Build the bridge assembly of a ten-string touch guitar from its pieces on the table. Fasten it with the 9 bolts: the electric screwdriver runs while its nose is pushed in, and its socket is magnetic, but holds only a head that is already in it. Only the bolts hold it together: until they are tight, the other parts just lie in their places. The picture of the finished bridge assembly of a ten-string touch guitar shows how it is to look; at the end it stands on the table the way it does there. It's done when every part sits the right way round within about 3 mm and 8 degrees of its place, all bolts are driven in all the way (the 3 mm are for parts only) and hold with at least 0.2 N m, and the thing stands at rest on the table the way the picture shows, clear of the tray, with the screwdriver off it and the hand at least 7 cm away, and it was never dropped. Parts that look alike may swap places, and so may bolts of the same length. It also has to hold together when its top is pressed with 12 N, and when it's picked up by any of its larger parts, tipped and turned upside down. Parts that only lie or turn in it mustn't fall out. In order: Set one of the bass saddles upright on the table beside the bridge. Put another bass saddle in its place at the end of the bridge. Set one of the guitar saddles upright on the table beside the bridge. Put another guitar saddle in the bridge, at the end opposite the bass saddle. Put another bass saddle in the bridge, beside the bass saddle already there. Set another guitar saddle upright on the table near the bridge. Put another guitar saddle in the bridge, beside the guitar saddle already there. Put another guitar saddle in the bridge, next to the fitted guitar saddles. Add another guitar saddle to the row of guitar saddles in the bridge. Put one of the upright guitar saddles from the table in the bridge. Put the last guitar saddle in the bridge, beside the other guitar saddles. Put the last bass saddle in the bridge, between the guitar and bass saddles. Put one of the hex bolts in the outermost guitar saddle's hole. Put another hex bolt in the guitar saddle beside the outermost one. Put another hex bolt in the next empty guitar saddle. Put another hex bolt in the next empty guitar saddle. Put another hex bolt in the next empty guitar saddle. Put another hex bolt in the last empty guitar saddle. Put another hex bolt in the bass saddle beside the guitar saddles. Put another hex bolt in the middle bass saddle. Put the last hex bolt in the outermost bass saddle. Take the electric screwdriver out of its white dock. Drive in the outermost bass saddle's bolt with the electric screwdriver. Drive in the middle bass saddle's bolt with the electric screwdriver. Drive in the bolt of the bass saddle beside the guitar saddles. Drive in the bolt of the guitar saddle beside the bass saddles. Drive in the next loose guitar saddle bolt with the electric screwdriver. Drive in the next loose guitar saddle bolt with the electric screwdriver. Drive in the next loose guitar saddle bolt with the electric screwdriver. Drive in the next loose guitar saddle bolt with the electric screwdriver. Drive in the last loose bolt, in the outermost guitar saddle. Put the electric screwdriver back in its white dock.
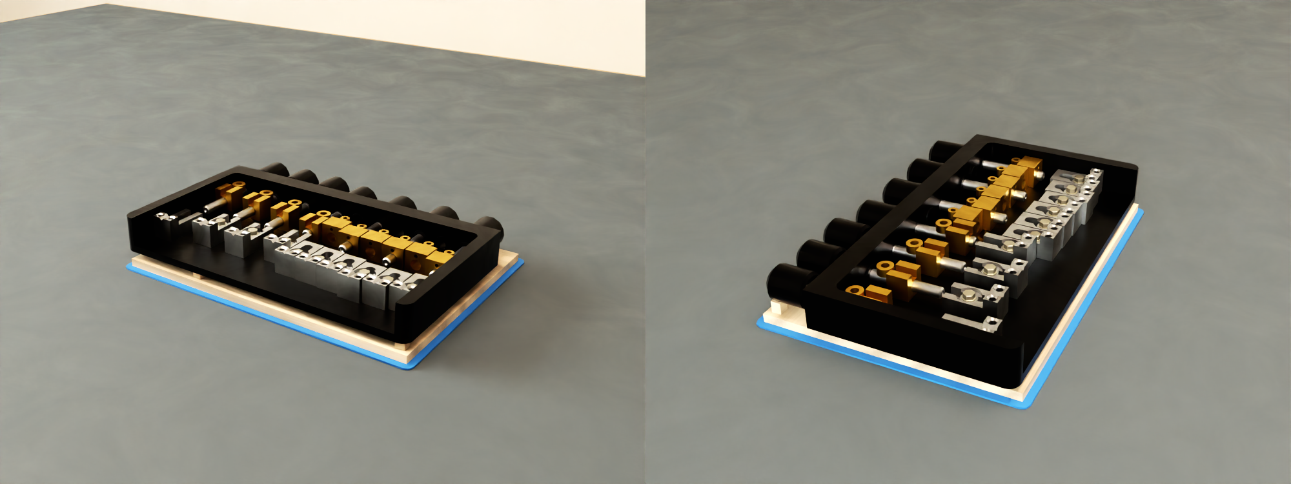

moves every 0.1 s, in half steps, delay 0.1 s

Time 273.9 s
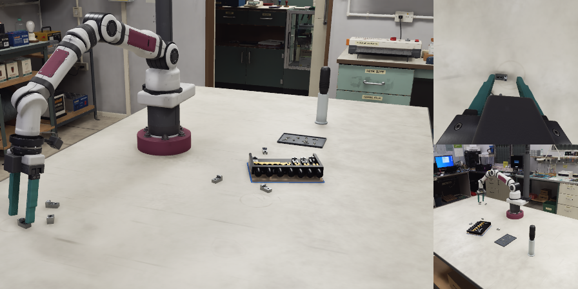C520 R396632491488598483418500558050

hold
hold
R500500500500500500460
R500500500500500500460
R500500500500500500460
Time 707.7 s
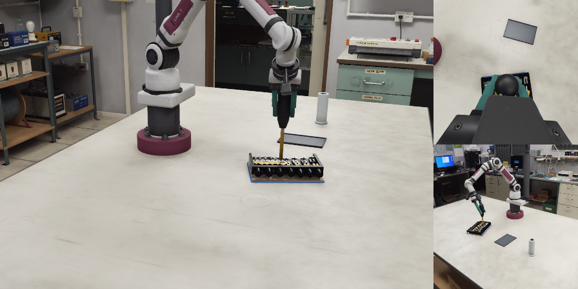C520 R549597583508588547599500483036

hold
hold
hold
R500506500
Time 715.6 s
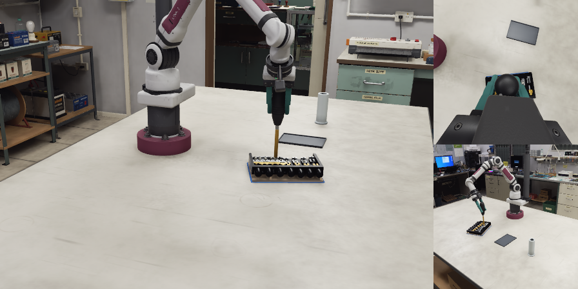C520 R546595582508588547599500483036

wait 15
R500500500
R498504499
R498506499
hold
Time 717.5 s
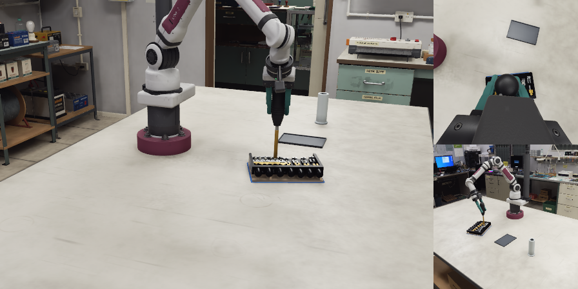C520 R545595582508588547599500483036

hold
hold
hold
hold
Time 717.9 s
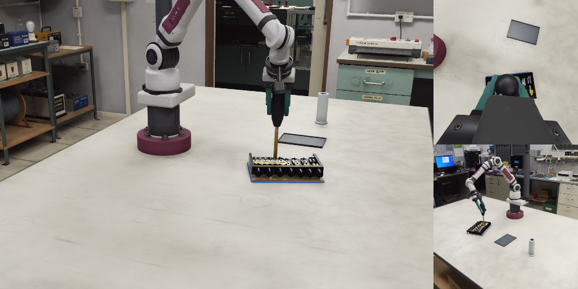C520 R545596582508588547599500483036

hold
hold
hold
hold
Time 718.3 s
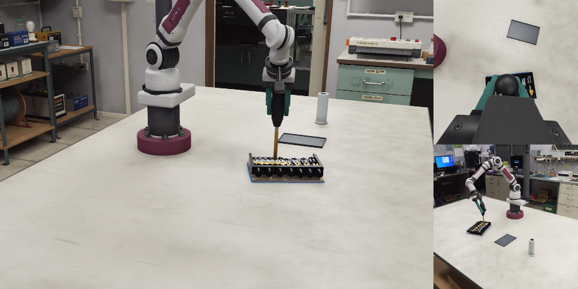C520 R545596582508588547599500483036

hold
R502500501
R504500501
hold
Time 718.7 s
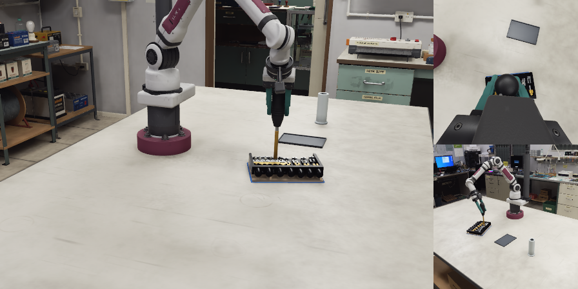C520 R546596583508588547599500483036

hold
hold
hold
hold
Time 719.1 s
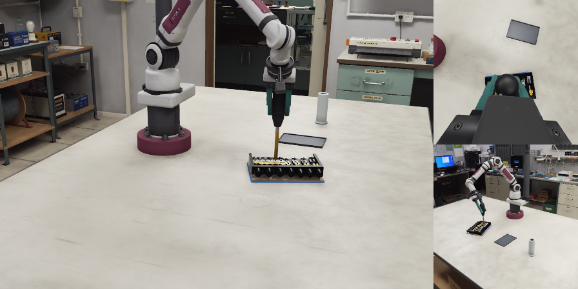C520 R546596583508588547599500483036

hold
hold
hold
hold
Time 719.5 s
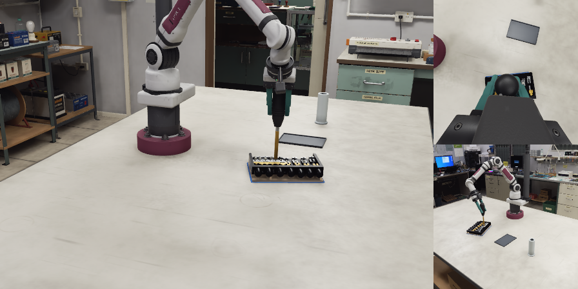C520 R546596583508588547599500483036

hold
R500500500
R500504500
R500506500
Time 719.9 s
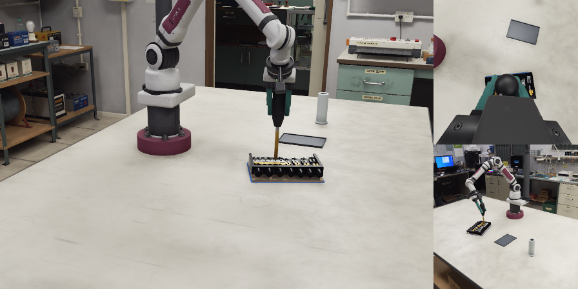C520 R546596583508588547599500483036

R500508500
hold
R500504500
hold
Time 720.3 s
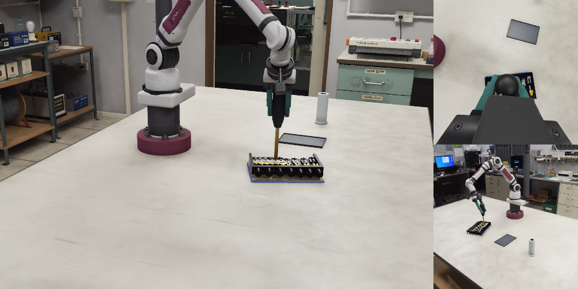C520 R546596583508588547599500483036

R500506500
hold
hold
hold
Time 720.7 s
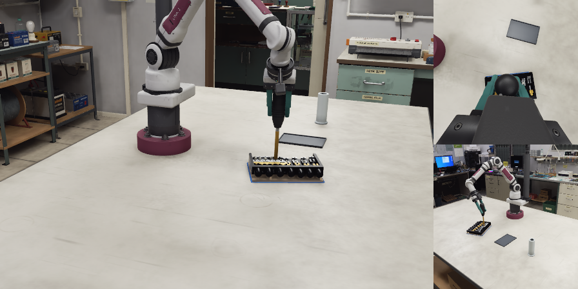C520 R546597582508588547599501483036

hold
hold
hold
hold
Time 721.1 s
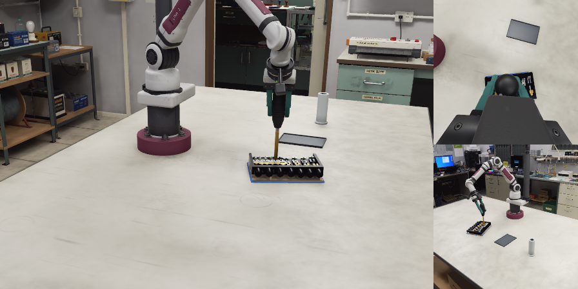C520 R546597582508588547599501483036

hold
hold
hold
hold
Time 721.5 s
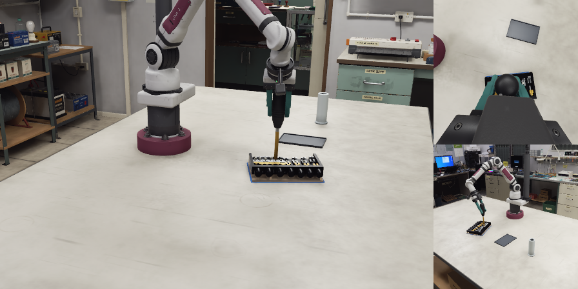C520 R546597582508588547599501483036

R500506500
hold
R500506500
R500506500
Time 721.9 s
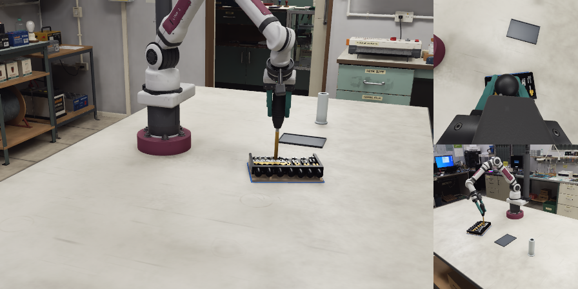C520 R546597582508588547599501483036

hold
R500506500
R500508500
hold
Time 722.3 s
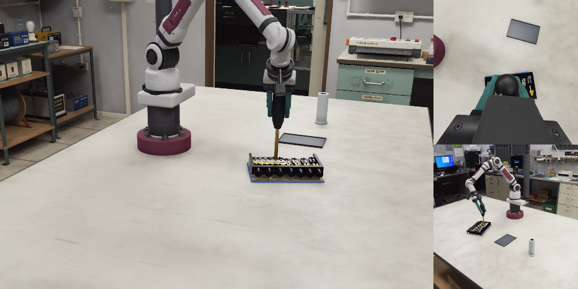C520 R546597582508588547599501483036

hold
hold
hold
R500506500
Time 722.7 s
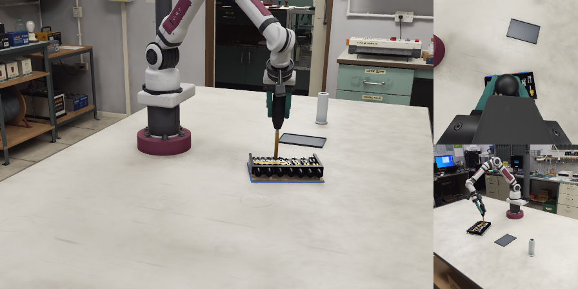C520 R546597582508588547599501483036

hold
R500506500
hold
R500508500
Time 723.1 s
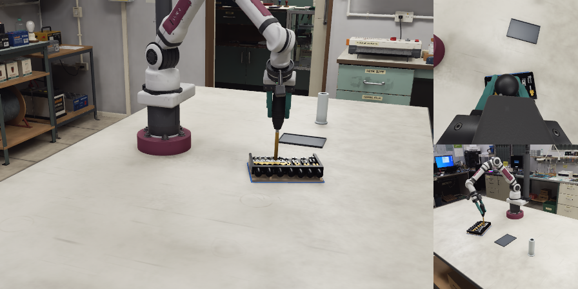C520 R546598582508588547599501483036

hold
hold
hold
hold
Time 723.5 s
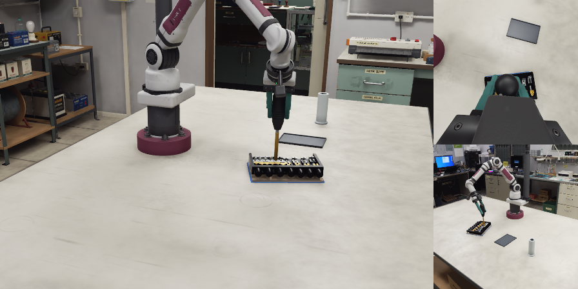C520 R546598582508588547599501483036

hold
hold
R500508500
hold
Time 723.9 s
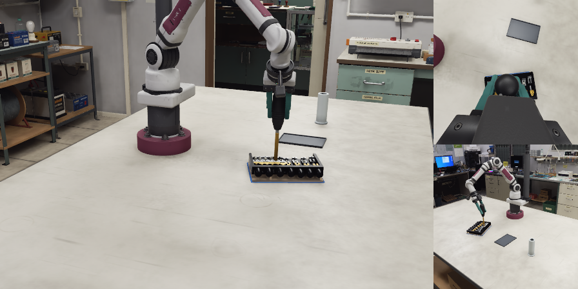C520 R546598582508588547599501483036

hold
hold
hold
hold
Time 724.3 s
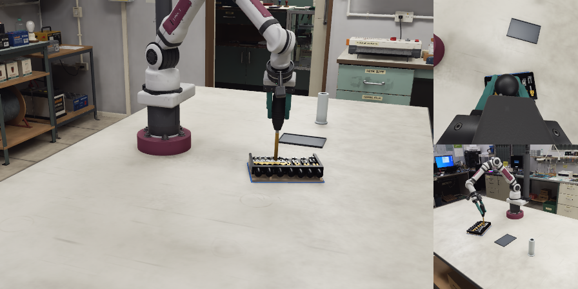C520 R546598582507588547599501483036

hold
hold
hold
hold
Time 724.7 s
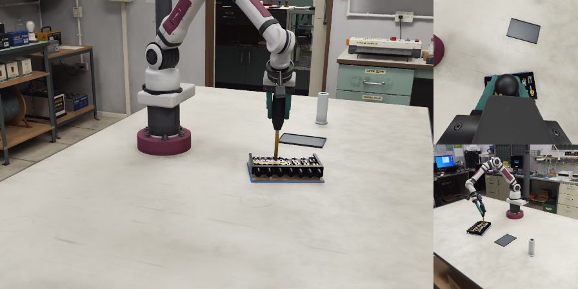C520 R546598582508588547599501483036

hold
hold
hold
hold
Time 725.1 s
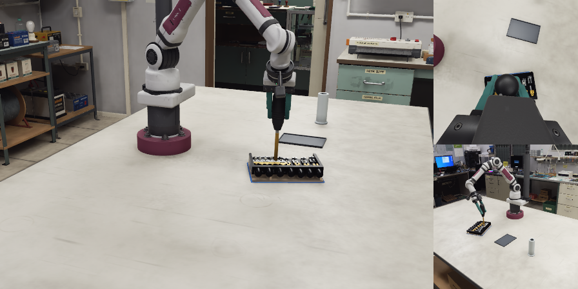C520 R546598582508588547599501483036

hold
hold
hold
hold
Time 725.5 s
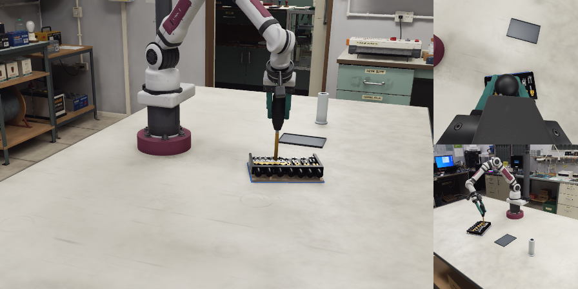C520 R546598582508588547599501483036

hold
hold
hold
hold
hold
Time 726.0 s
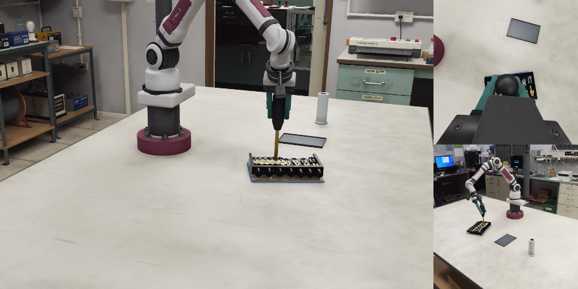C520 R546598582508588547599501483036

hold
hold
hold
hold
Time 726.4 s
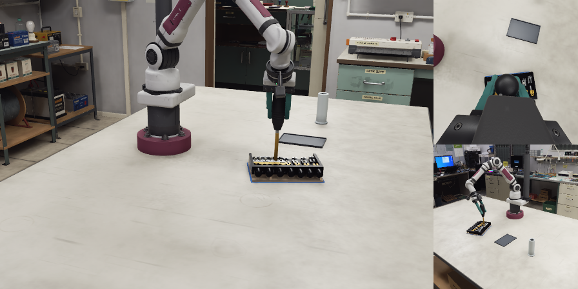C520 R546598582508588547599501483036

hold
hold
hold
hold
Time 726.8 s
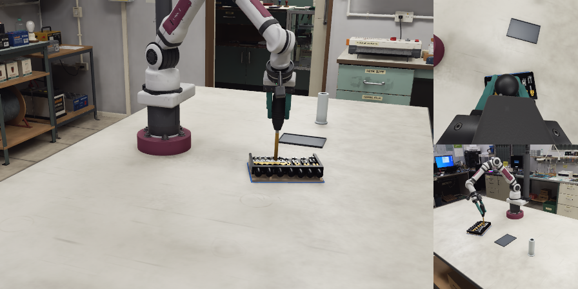C520 R546598582508588547599501483036

hold
hold
hold
hold
hold
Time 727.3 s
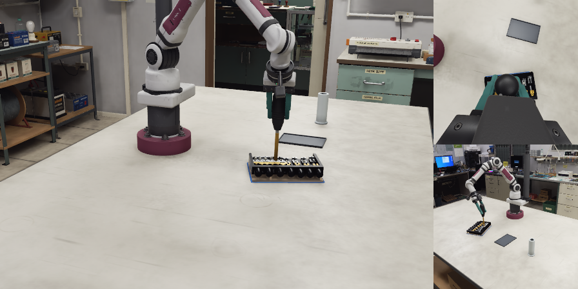C520 R546598582508588547599501483036

hold
hold
hold
hold
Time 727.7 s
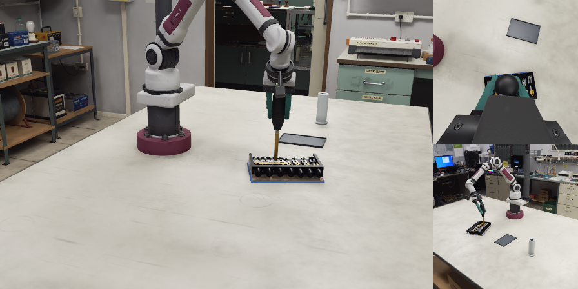C520 R546598582508588547599501483036

hold
hold
hold
hold
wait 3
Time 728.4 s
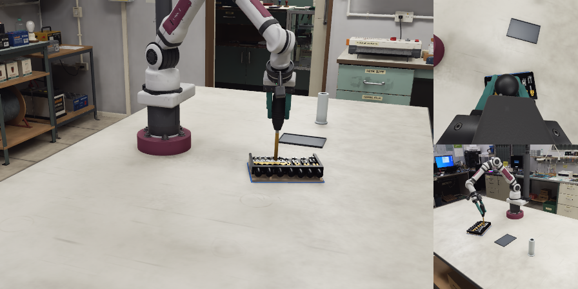C520 R546598582508588547599501483036

hold
hold
hold
hold
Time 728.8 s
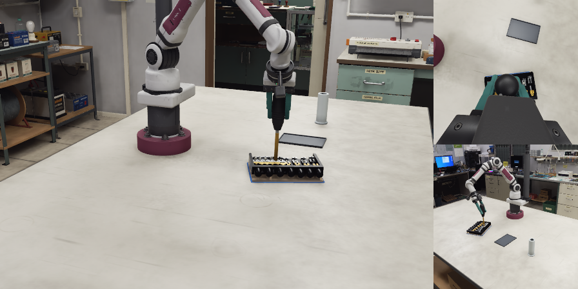C520 R546598582508588547599501483036

hold
hold
hold
hold
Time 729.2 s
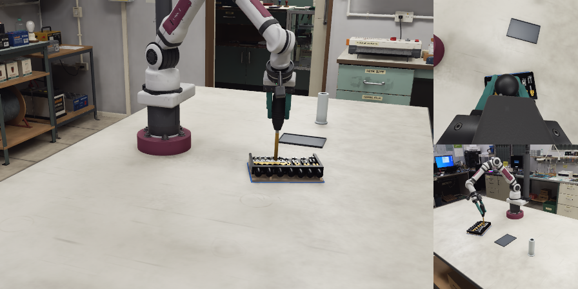C520 R546598582508588547599501483036

hold
hold
hold
hold
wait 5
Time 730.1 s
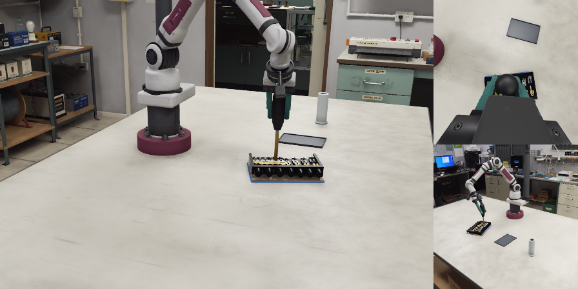C520 R546598582508588547599501483036

hold
hold
hold
hold
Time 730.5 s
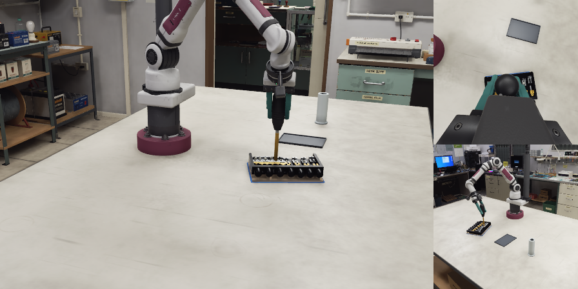C520 R546598582508588547599501483036

hold
hold
hold
hold
hold
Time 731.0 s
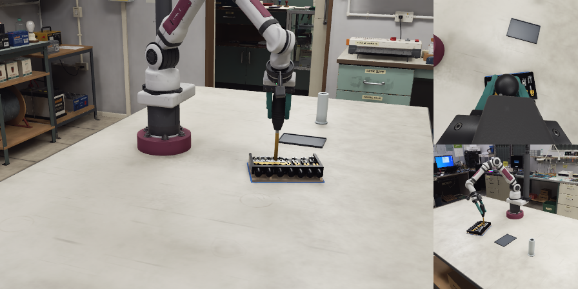C520 R546598582508588547599501483036

hold
hold
R500496500
R500486500500500500500
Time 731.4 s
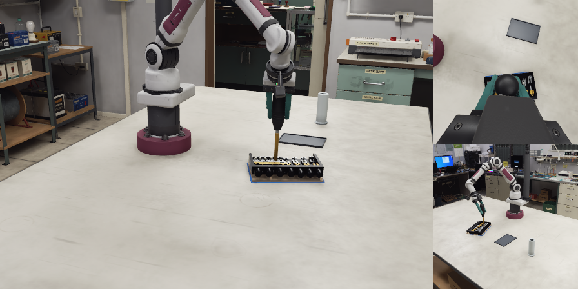C520 R546598582508588547599501483036

R500480500
R500478500
R498486499
R494496500
